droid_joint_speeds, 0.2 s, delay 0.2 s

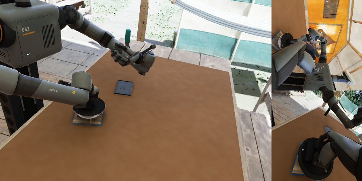R joints 80 59 -99 103 -49 44 112, 407 -12 834, -11 -1 -99, -21 98 1, 6, tips 17 28 107, 25 58 109, 6 44 69, -13 41 62. L joints 21 53 -29 85 -19 97 -145, 430 184 1058, -70 -43 57, -26 90 36, 29, tips 16 -24 123, 26 -69 125, 6 -69 124, -13 -40 67. Torso joints 587. Base. Camera 961 -656 1478, -36 75 -55, 87 49 10

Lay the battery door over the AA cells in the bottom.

[0.02, 0.01, -0.01, 0.03, -0.04, -0.09, 0.04, 0.95, 0.000, 0.000, 0.000, 0.000, 0.000, 0.000, 0.000, 0.000, 0.000, 0.000, 0.000, 0.000, 0.00, 0.00, 0.00, 0.01, 0.00, 0.00, 0.00, 0.70, 0.000, 0.000, 0.000, 0.000, 0.000, 0.000, 0.000, 0.000, 0.000, 0.000, 0.000, 0.000, 0.000, 0.000, 0.000, 0.00]
